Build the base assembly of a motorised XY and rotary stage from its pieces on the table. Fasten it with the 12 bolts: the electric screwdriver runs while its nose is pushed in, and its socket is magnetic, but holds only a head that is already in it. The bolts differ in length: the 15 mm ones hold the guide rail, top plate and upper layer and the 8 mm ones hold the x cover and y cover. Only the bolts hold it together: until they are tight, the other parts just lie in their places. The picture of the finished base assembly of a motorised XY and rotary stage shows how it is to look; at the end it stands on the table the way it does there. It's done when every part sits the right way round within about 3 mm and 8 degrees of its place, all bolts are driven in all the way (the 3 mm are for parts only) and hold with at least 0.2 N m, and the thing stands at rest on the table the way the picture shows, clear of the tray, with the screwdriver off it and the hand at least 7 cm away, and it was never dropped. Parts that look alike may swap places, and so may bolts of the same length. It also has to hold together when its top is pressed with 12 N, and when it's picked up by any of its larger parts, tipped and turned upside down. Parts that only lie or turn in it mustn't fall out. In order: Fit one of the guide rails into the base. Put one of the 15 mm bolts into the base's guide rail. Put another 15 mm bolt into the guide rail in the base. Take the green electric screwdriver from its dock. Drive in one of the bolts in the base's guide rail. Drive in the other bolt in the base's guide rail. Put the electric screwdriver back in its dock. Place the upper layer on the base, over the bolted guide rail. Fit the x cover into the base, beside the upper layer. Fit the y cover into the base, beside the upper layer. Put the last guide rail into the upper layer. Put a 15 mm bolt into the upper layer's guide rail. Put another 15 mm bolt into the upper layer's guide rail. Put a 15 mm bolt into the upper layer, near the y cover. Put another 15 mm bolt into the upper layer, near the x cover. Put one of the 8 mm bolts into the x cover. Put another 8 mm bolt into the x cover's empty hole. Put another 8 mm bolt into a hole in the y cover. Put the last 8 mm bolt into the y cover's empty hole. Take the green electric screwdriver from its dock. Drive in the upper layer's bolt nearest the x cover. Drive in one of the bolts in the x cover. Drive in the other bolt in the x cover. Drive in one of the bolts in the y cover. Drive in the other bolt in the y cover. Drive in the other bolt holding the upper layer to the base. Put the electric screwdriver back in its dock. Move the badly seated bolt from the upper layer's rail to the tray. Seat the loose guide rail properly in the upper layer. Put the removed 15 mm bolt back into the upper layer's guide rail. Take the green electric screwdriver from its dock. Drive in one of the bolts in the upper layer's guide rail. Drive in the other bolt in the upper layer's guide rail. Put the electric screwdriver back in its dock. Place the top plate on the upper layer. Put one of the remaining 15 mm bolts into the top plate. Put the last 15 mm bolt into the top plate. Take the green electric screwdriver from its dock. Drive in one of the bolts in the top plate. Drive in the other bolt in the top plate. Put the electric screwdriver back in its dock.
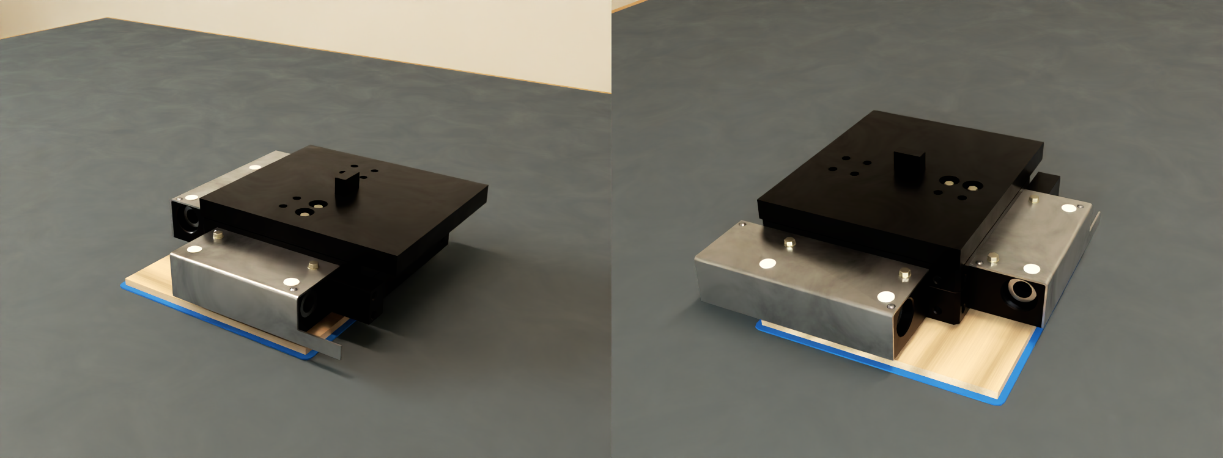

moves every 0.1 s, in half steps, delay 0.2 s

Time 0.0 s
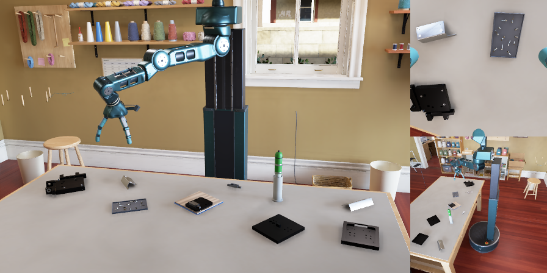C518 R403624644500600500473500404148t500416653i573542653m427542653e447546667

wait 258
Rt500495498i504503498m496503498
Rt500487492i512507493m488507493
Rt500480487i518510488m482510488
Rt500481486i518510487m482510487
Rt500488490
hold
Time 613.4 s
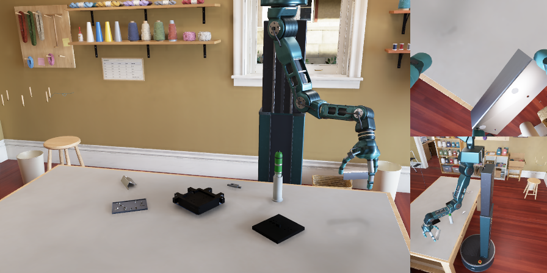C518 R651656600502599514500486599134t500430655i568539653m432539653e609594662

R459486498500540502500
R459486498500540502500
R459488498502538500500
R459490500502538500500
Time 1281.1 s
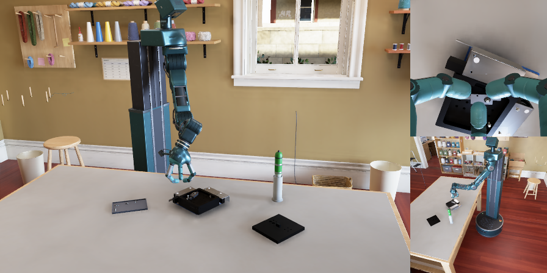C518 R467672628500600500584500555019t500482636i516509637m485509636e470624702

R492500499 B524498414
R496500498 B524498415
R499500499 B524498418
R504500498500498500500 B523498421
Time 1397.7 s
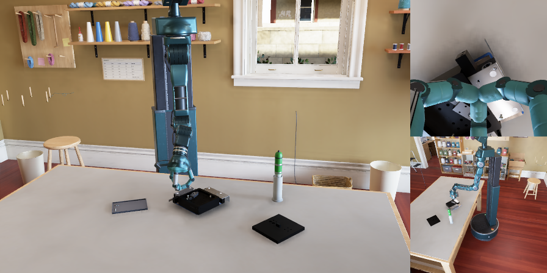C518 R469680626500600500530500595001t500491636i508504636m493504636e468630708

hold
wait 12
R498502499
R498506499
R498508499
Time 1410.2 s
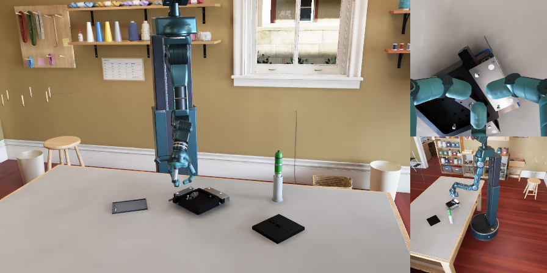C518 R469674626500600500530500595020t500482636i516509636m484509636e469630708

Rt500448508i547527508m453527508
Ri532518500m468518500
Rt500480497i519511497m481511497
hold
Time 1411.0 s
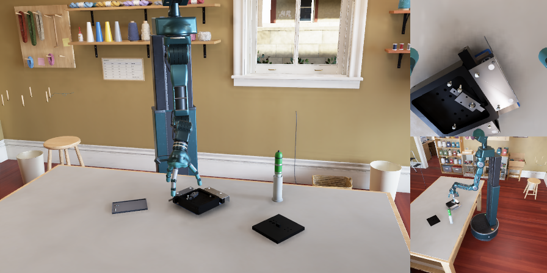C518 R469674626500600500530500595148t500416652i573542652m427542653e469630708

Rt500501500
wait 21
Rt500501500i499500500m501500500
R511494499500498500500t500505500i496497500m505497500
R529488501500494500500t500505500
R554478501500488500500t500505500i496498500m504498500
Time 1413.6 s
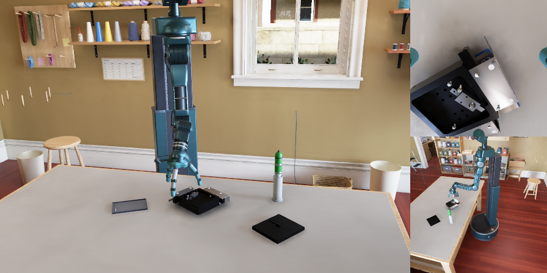C518 R470674626500600500530500595148t500417652i573542653m428542653e469630708

R577470503500484500500t500504500i496498500m504498500
R592462501500480500500i496498500m504498500
R596460503501478498500t500503500i496498500m504498500
R598458503503478499500t500507500i496498500m503498500
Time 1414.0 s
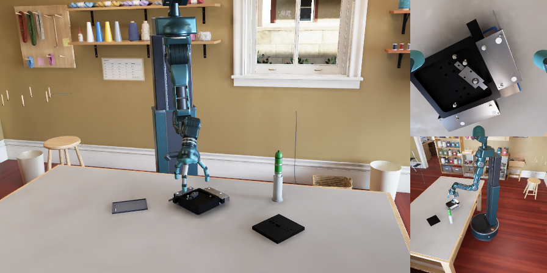C518 R482669627500600499522501598136t500424653i566538653m434538653e471629707

R600458504503478499500t500503500i496498500m504498500
R600458504500478500500t500506500i496498500
R598462503500478500500t500502500i496498500m504498500
R598460503501480498500t500507500i496498500m503498500
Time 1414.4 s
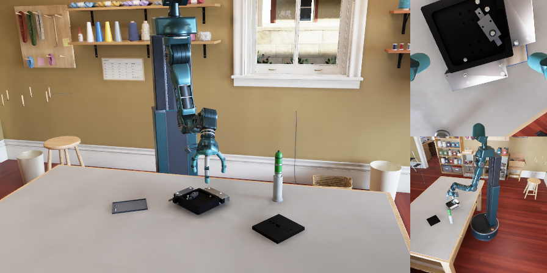C518 R502661627500600500506500600125t500429653i562536653m439535653e477627702

R600460504501478498500t500507500i496498500m504498500
R600460504501478498500t500509500i496498500m507496500
R600460504501478498500i496498500m504498500
R600460504501480498500t500506500i492495500m507496500
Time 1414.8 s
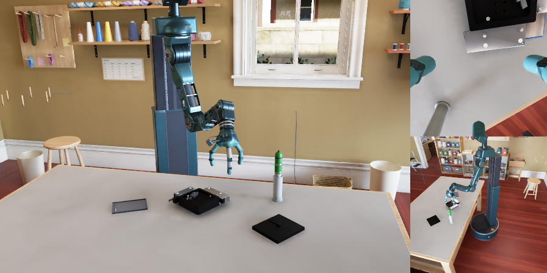C518 R523653628500600500490500600113t500437653i557533653m443533653e486624696

R600460504500480500500t500505500i496498500m504498500
R602458505500478500500t500505500i496498500m508495500
R602458505501478498500t500505500i496497500m504498500
R598458503501478498500t500506500i492495500m504498500
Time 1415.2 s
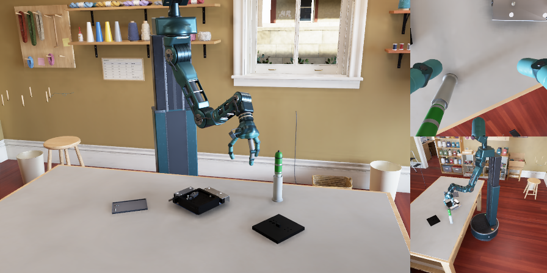C518 R543644629499600500476500597099t500444653i551529653m449529653e498617691

R598458503499478497500i496497500m504498500
R595472505498480499500t500504500i496498500
R591494505500480500500t500503500i496498500m504498500
R565528503501486498500m504498500
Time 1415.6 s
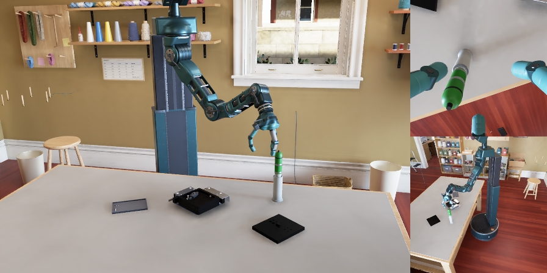C518 R564636630500600500461500592086t500451653i545526653m455526653e511607686

R532562498i498499500m502499500
R507586498t500508499i492495499m509495499
R500590500t500514498i485491497m516491497
R497578501t500499500i499500500m501500500
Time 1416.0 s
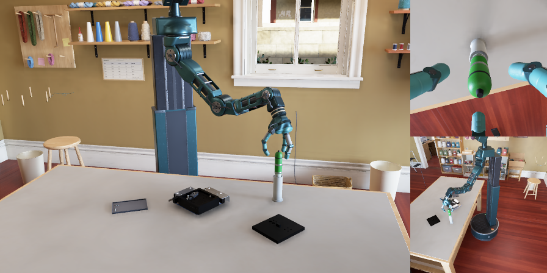C518 R575644630500600501454499589079t500453653i542524653m458524653e517602686

R499558502
R500536500
Rm496502500
hold
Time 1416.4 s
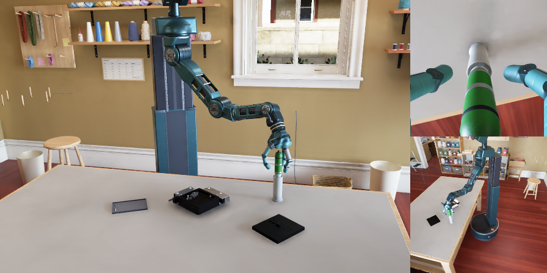C518 R575658631500600501454500589071t500455652i538522652m462522652e515604687

hold
hold
hold
hold
hold
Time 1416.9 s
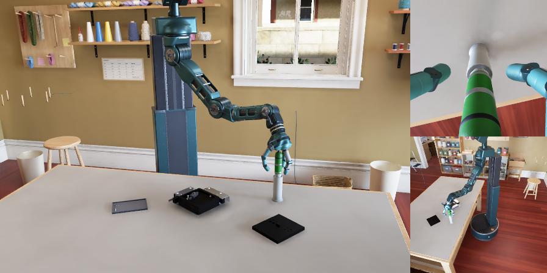C518 R575659631501600500454500589075t500454653i539523652m460523652e515605688

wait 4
Rt500501500i499500500
R498504499m501500500
R497510501t500508498i490494498m510494498
R497516501t500515497i481489495m519489495
R497518501t500525493i471483489m530483489
R500512500t500527491i470483486m530482486
R500506500t500520493i479488490m522488490
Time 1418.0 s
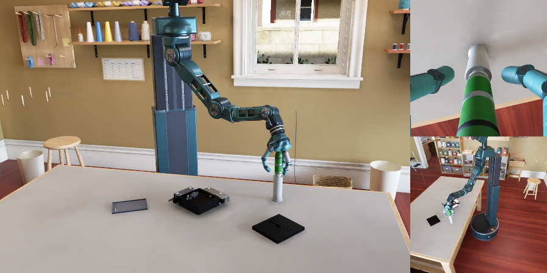C518 R575661631500600500454500589056t500462651i531518651m469518651e515605688

Rt500487506i516509508m485509508
Ri515508508m486508508
Rt500488505i516509507m485509507
Rt500499501i503502501m496502501
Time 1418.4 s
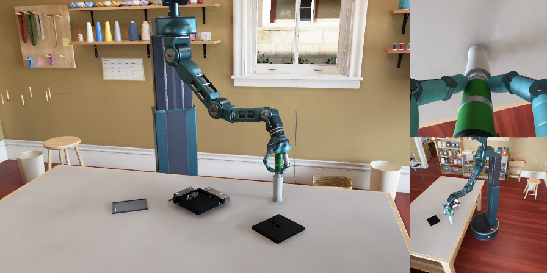C518 R574662631501600500454500589027t500476649i518511648m482511648e515605688

Rt500502500i497499499m502499499
Rt500508499i491495498m509495498
Rt500512499i488493499m512493499
Rt500513500i489494500m511494500
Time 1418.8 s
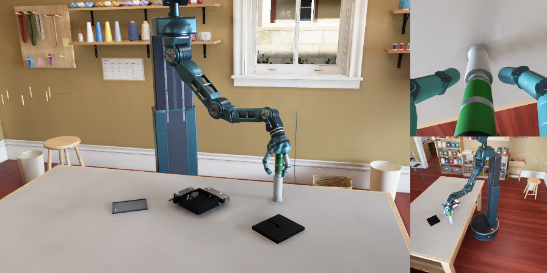C518 R575663631501600500454500589052t500466653i530517653m470517653e515605688

Rt500512500i490494500m510494500
Rt500503498i496498498m504498498
Rt500512493i484491490m515491490
Rt500521487i473485481m526485481
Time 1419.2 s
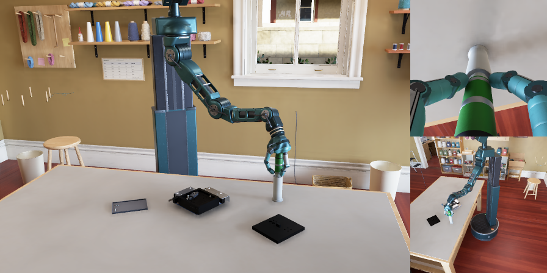C518 R575662630501600500454500589028t500478654i519511653m481511653e515605688

Rt500525486i471483479m528484479
Ri472484480m528484480
Rt500523487
hold
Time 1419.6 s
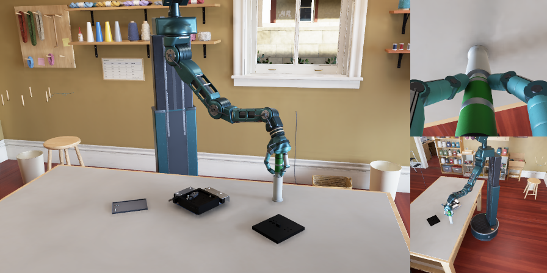C518 R575663631500600500454500589024t500479651i518510651m483510651e515605688

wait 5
Rm527484481
Rm527484481
Rm527484481
Rm527484481
Rm527484481
Rm527484481
Rm527484481
Rm527484481
Ri473483480m527484481
Ri473483480m527483481
Ri473483480
Ri473483480m527483481
Ri473483480m527483481
Ri473483480
Ri473483480
Ri473483480m527483481
Ri473483480m527483481
Ri473483480m527483481
Ri473483480m527483481
Ri473483480m527483481
Ri473483480m527483481
Ri473483480m527483481
Ri473483480m527483481
Ri473483480m527483481
Ri473483480m527483481
Ri473483480m527483481
Ri473483480m527483481
Ri473483480m527483481
Ri473483480m527483481
Ri473483480m527483481
Ri473483480m527483481
Ri473483480m527483481
Ri473483480m527483481
Ri473483480m527483481
Ri473483480m527483481
Ri473482480m526483481
Ri473482480m526482481
Ri473482480m526482481
Ri473482480m526482481
Ri473482480m526482481
Ri473482480m526482481
Ri473482480m526482481
Ri473482480m526482481
Ri473482480m526482481
Ri473482480m526482481
Ri473482480m526482481
Ri473482480m526482481
Ri473482480m526482481
Ri473482480m526482481
Ri473482480m526482481
Ri473482480m526482481
Ri473482480m526482481
Ri474482480m526482481
R500492500i474482480m526482481
R500478500i474482480m526482481
R500460500i474482480m526482481
R498448499i474482480m526482480
R498434499i474482480m526482480
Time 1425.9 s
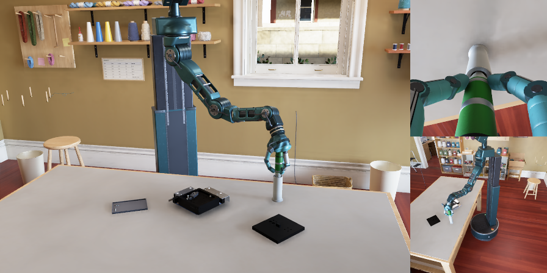C518 R575660631501600500454500589024t500479651i518510651m483510651e515605688

R498416499i474482480m526482481
R499402502i474482480m526482481
R497394501i474482480m526482481
R481406500499506502500i474482480m526482481
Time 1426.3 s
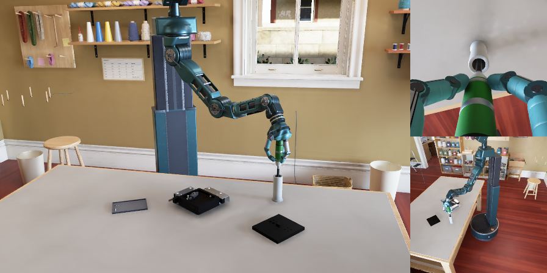C518 R575646630501600500454500589024t500479651i518510651m483510651e516604687

R446438497497516501500i474482480m526481481
R415472497498526499500i474482480m526481481
R396494495499532497500i474482480m526481480
R391504493496536499500i474482480m526481480
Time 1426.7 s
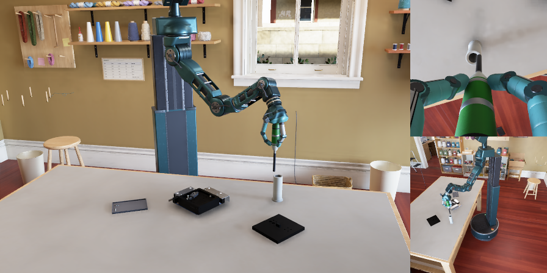C518 R568630630501600498460502592024t500479651i517510651m483510651e517602685

R390512495496536499500i474482480m526481481
R394516496496534499500i474482480m526481481
R394520494498534499500i474481480m526481481
R394522494497534501500i474481480m526481481
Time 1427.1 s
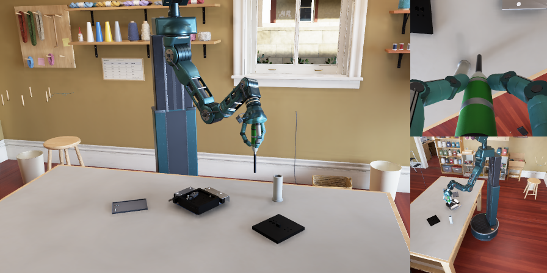C518 R546631629503600496483505599024t500479651i517510651m483510651e506611687

R394526494496534501500i474481480m526481481
R396528495496534501500i474481480m526481481
R398528495496534499500i474481480m526481481
R403528495496532499500i474481480m526481481
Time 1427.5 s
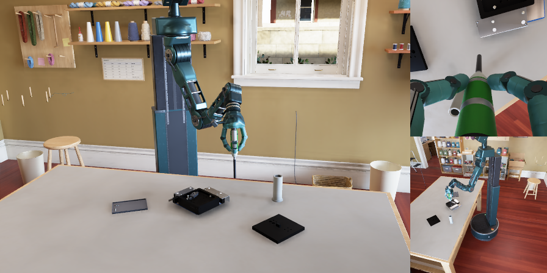C518 R525636628502600492507508599024t500479651i517510651m483510651e495619691

R407528494496530499500i474481481m526481481
R425530496498524499500i474481481m525481481
R453532497499516502500i474481480m525481481
R478526497499508502500i474481480m525481481
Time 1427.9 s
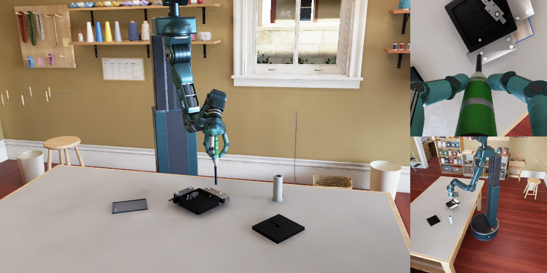C518 R505642626502599490529509595024t500479651i517510651m483510651e485624696

Ri474481481m525481481
R500502500i474481481m525481481
Ri474481481m525481481
Ri474481481m525481481
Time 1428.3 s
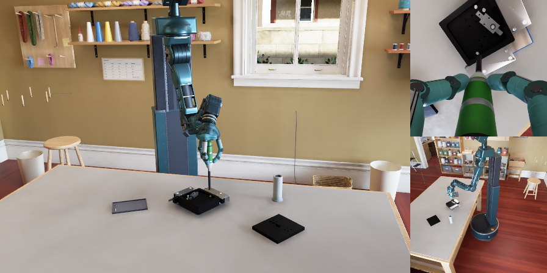C518 R501647626501599489534510593024t500479651i517510651m483510651e481626698

Ri474481481m525481481
Ri474481481m525481481
Ri474481481m525481481
Ri474481481m525481481
Ri474481481m525481481
Ri474481481m525481481
Ri474481481m525481481
Ri474481481m525481481
Rt500524487i475481481m525481481
Ri475481481m525481481
Ri475481481m525481481
Ri475481481m525481481
Ri475481481m525481481
R501506492504500499500i475481481m525481481
R503516480509500499500i475481481m525481481
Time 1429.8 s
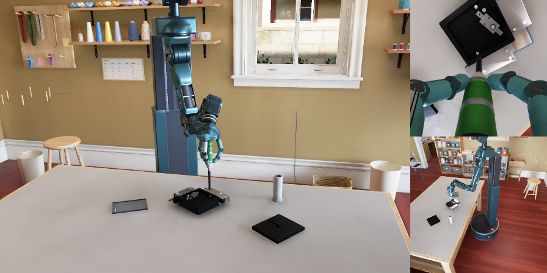C518 R501647626501599489534510593024t500479651i517510651m483510651e481626698

R503522473511500499500i475481481m525481481
R502522475511500499500i475481481m525481481
R501514485509500499500i475481481m525481481
R500504494i475481481m525481481
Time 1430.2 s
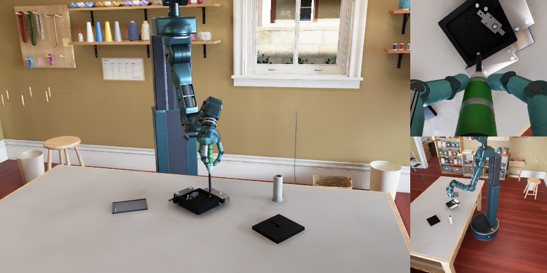C518 R501650623501600494534505594024t500479651i517510651m483510651e482624695

Ri475481481m525480481
Ri475481481m525480481
Ri475481481m525480481
Ri475481481m525480481
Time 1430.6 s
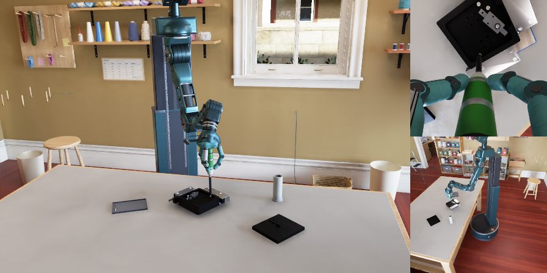C518 R501652621502600499534501594024t500479651i517510651m483510651e482623692

Ri475481481m525480481
Ri475481481m525480481
Ri475481481m525480481
Ri475481481m525480481
R497498501i475481481m525480481
R497498503i475481481m525480481
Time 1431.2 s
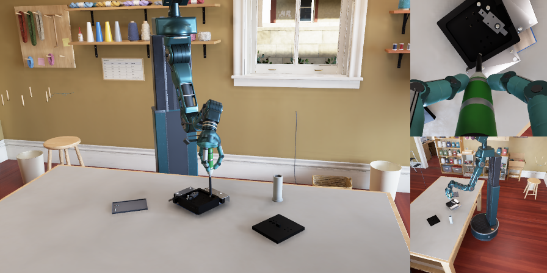C518 R501652621501600498534501594024t500479651i517510651m483510651e482623693

Ri475481481m525480481
Ri475481481m525480481
Ri475481481m525480481
Ri475481481m525480481
Rt500524486i475481481m525480481
R500500500i475481481m525480481
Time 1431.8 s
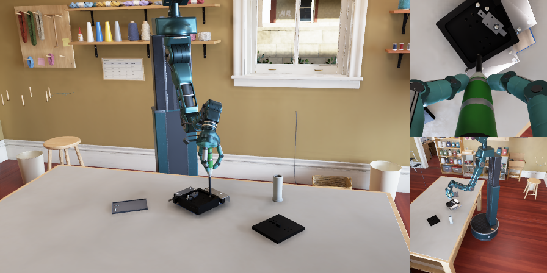C518 R501652621501600498534501594024t500479651i517510651m483510651e482623693

R500506500i475481481m525480481
R500512500i475481481m525480481
R499514502i475481481m525480481
R499512502i475481481m525480481
R499512502i475481481m525480481
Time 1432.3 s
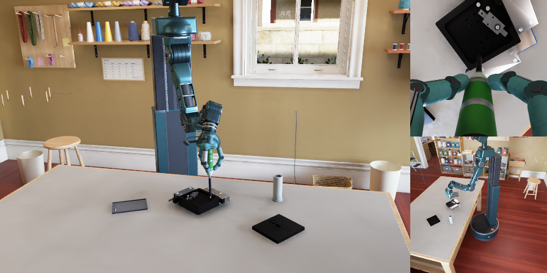C518 R501653621502600498534501594024t500479651i517510651m483510651e482623693

Rt500524487i475481481m525480481
R500510500i475481481m524480481
R500510500i475481481m524480481
Ri475481481m524480481
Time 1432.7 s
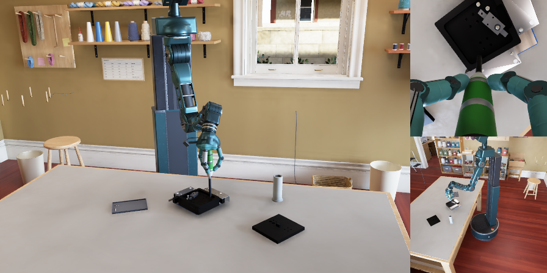C518 R501654621502600498534501594024t500479651i517510651m483510651e482624694

R500510500i475481481m524480481
R500510500i475481482m524480482
Ri475481482m524480482
R499510502i475481481m524480481
